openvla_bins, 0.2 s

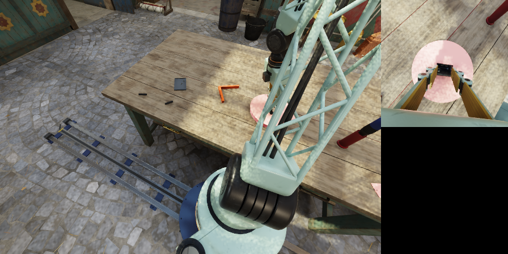R 439 -124 786, 31 59 75, 6 77 -63, 48. Base. Camera 664, 0 -56 -83

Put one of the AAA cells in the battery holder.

128 131 132 128 128 128 63 128 128 128
